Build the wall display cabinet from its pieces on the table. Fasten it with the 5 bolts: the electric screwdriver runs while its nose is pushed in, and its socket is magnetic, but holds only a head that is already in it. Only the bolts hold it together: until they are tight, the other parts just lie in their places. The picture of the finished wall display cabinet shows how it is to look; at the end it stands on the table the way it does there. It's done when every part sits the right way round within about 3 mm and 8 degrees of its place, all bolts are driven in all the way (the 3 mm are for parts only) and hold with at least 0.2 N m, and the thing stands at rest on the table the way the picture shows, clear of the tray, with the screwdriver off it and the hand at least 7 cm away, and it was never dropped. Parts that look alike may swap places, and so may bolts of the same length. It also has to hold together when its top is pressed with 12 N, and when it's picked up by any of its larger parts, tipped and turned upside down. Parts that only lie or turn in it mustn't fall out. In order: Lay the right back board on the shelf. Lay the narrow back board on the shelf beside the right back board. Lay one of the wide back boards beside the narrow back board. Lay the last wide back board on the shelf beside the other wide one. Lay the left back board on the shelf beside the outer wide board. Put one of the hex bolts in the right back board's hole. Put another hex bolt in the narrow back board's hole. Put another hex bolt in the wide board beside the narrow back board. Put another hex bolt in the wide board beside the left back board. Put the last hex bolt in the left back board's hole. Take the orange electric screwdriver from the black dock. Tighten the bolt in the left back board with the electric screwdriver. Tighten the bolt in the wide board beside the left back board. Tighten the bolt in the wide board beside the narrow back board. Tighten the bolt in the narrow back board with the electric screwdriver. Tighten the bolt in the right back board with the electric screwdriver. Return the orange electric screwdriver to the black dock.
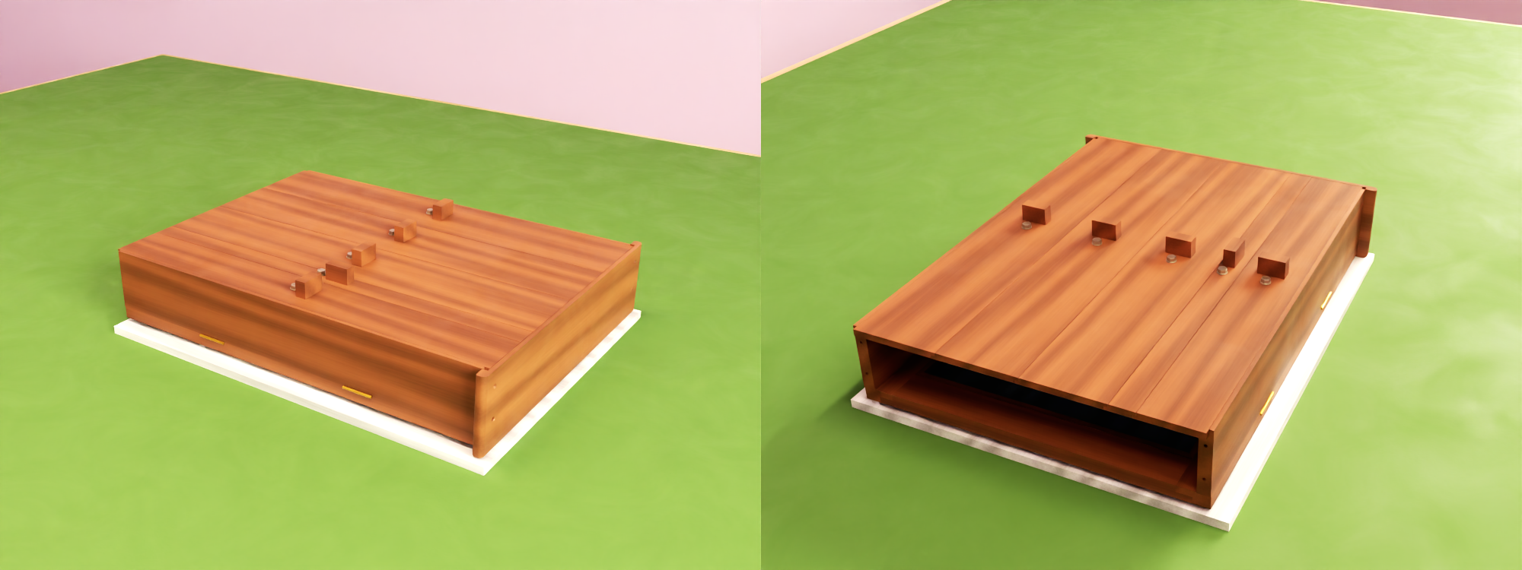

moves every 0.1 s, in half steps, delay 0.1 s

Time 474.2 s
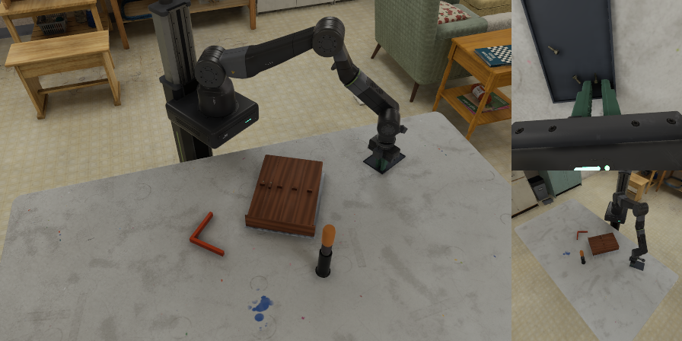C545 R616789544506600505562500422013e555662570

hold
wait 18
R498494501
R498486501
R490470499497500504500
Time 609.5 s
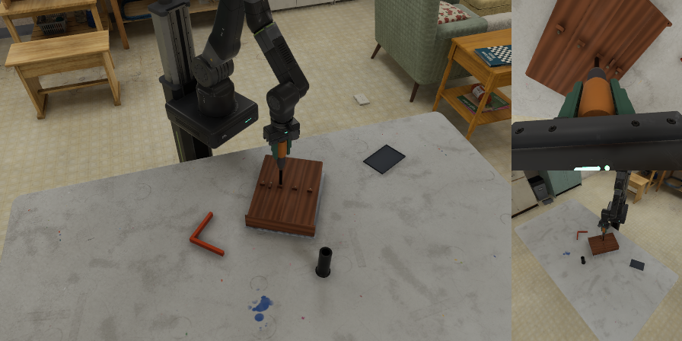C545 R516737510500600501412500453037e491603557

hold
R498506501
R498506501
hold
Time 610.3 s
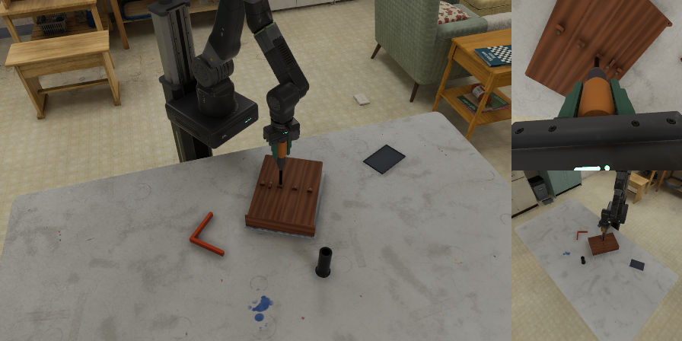C545 R516737510500600501412500453037e491603557

hold
R499506503
hold
hold
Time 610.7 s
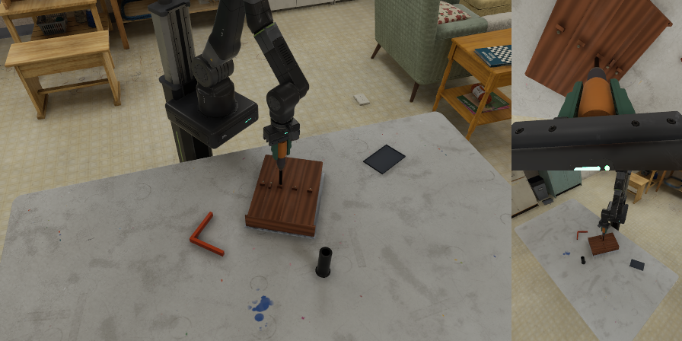C545 R516738510500600501411500453037e492603557

R498506501
hold
R498506501
hold
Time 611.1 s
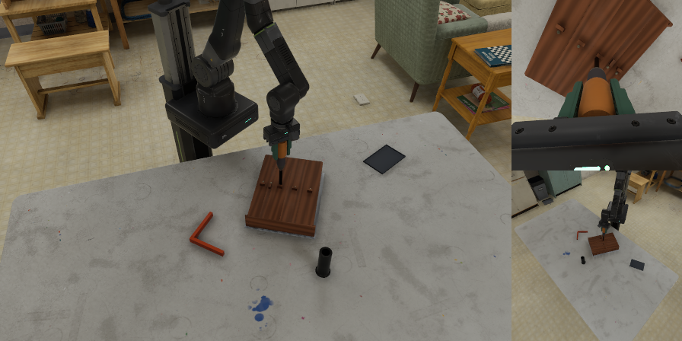C545 R516738510500600501412500453037e492603557

hold
hold
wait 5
R499500503
R499492503
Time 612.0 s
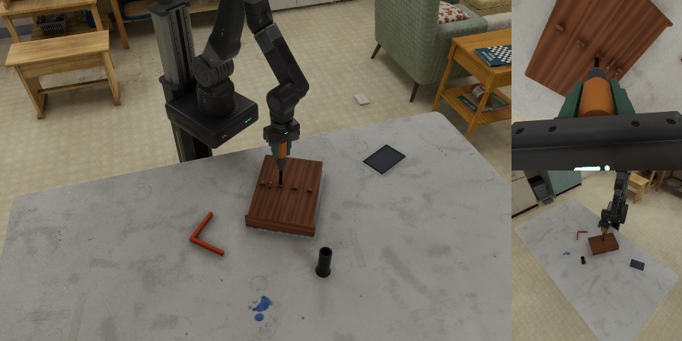C545 R516738510500600501412500453037e492603557

R496478502
R492464502
R476460506
R457474512
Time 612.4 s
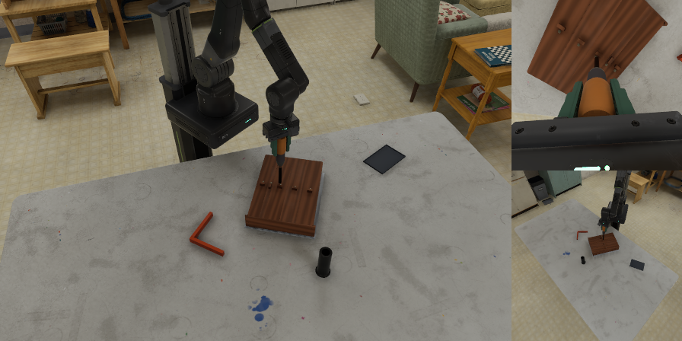C545 R515732510500600500412500453037e489601559

R458494511
R472506506
R488506502
hold
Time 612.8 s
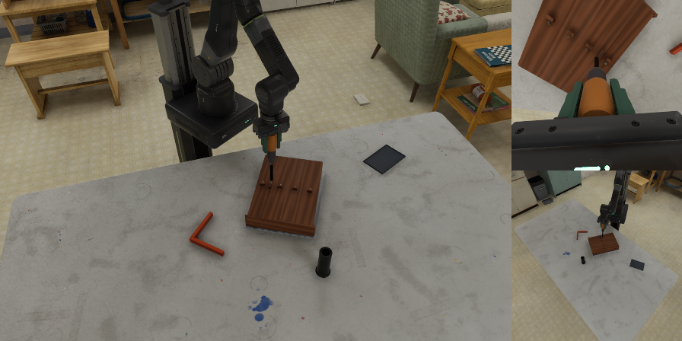C545 R508731512500600500412500453037e484599562

R499498503
hold
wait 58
R498502501
R498512501
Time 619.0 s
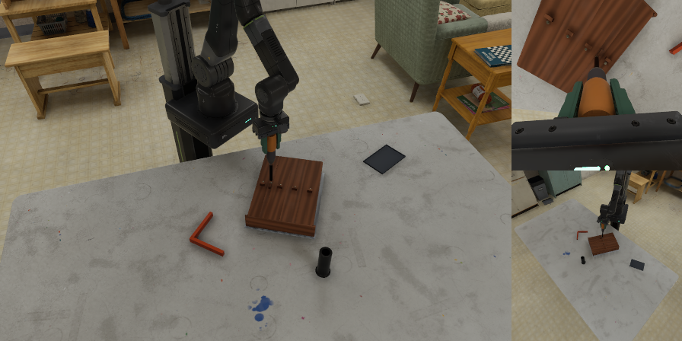C545 R508732512500600501411500453037e484599562

R499516503
R501510502
R498506501
R498504501
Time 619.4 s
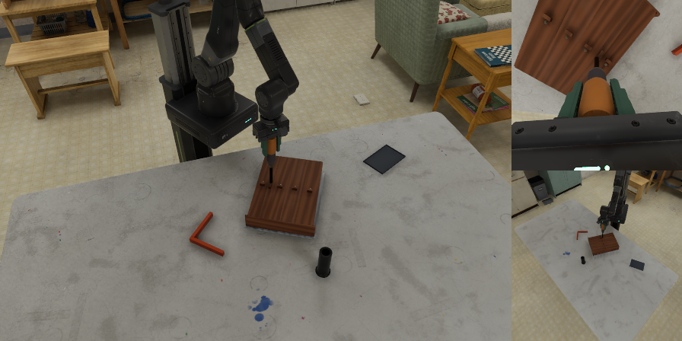C545 R508735512500600501411500453037e486600560

R498504501
R498506501
R498508501
R500508500
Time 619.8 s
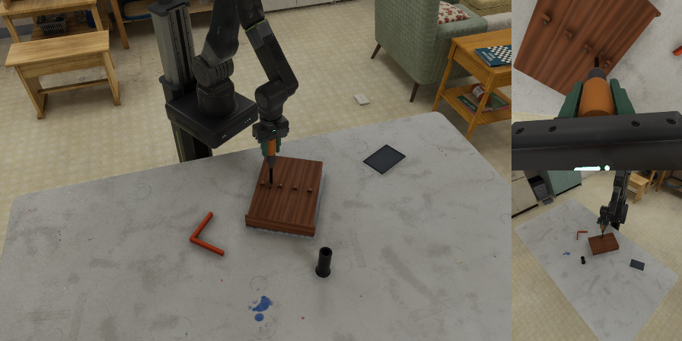C545 R508736512500600501411500453037e486601559

hold
R498506501
hold
hold
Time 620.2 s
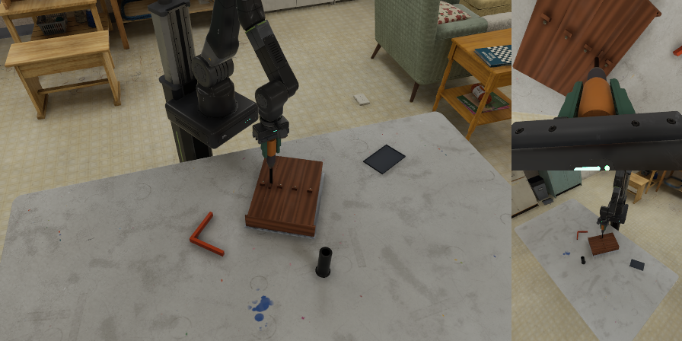C545 R508737512500600501411500453037e487601558

hold
R498506501
hold
hold
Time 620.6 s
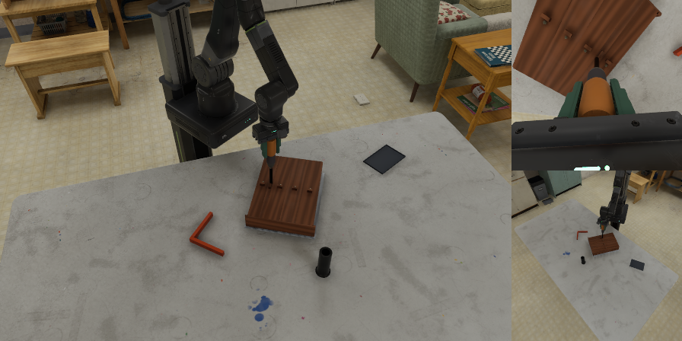C545 R508737512500600501411500453037e487601558

hold
R500506500
hold
hold
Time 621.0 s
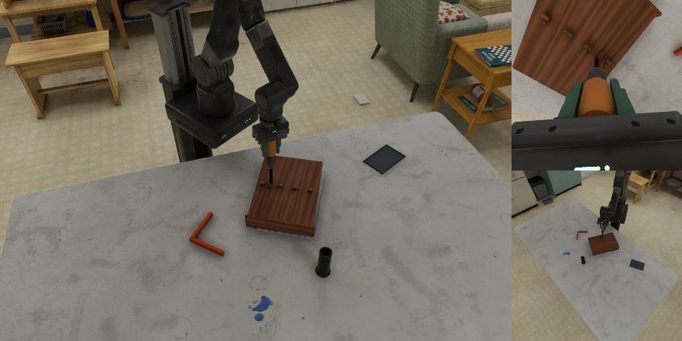C545 R508737512500600501411500454037e487601558

R499506503
hold
R498506501
hold
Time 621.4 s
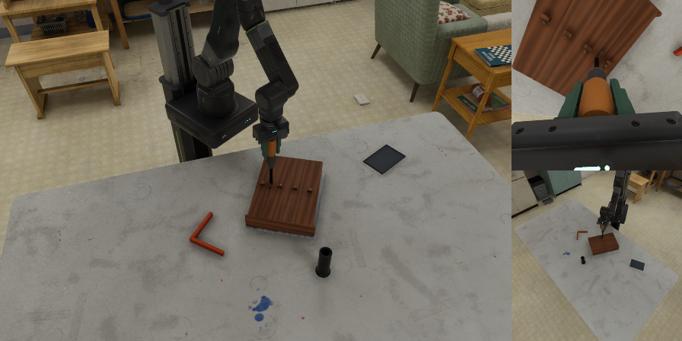C545 R508737512500600500412500453037e487601558

hold
hold
hold
R498506501
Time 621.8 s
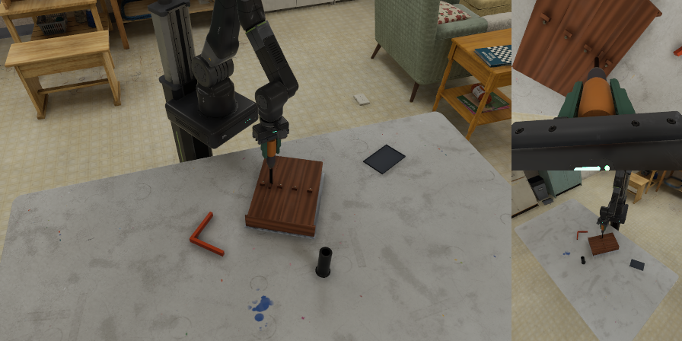C545 R508737512500600501411500453037e487601558

hold
hold
hold
hold
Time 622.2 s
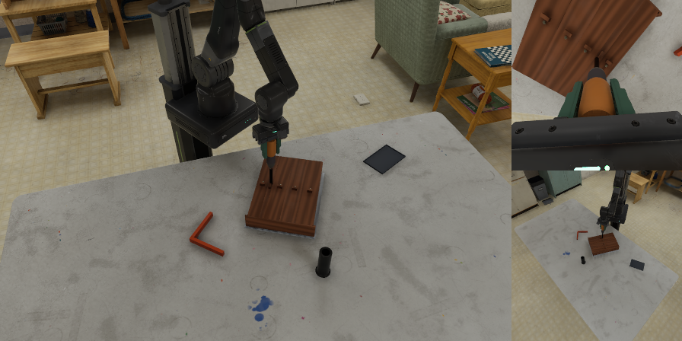C545 R508737512500600501411500453037e487601558

R498506501
hold
R498506501
hold
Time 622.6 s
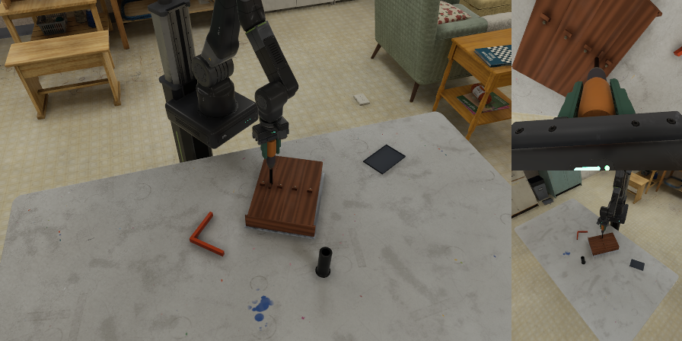C545 R508738512500600501411500453037e487601558

hold
R499506503
hold
R498506501
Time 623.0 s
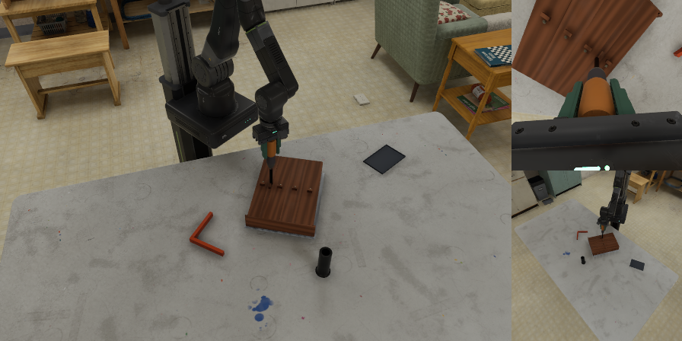C545 R508738512500600500412500453037e487601558

hold
hold
hold
hold
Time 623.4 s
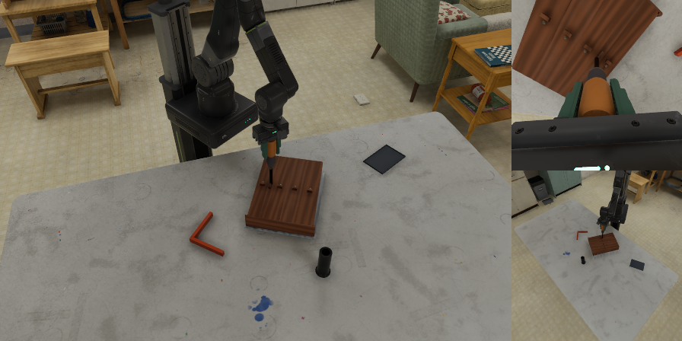C545 R508738512500600501412500453037e487601557

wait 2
R498504501
R498498501
R498486501
R496470502
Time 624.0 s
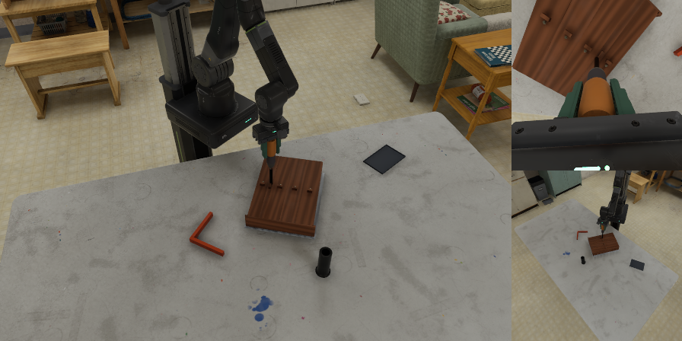C545 R508737512500600501411500453037e487601558

R487462505
R469468510
R462484509
R473498508
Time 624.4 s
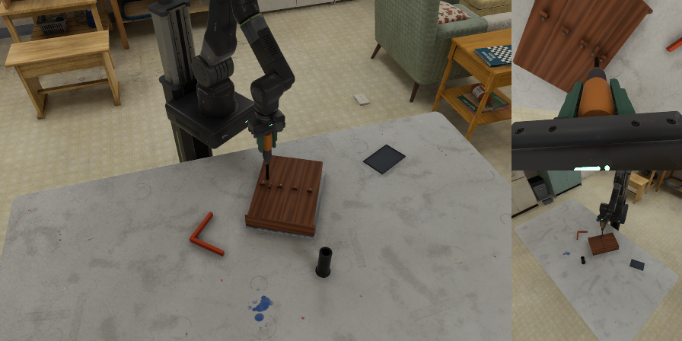C545 R503731513500600500412500453037e482598563

R487504505
hold
R498500501
hold
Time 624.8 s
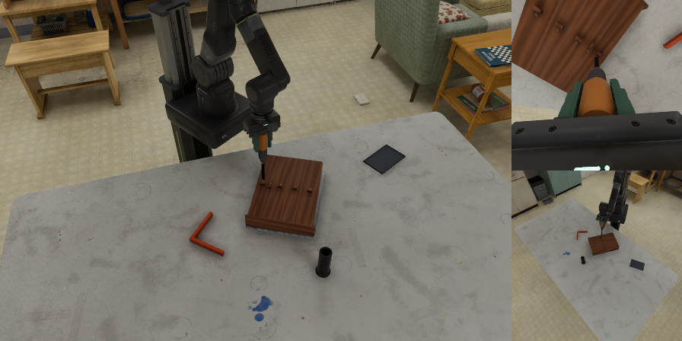C545 R501732513500600501411500453037e480598563

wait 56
R499498503
R499506503
R499514503
R498514501
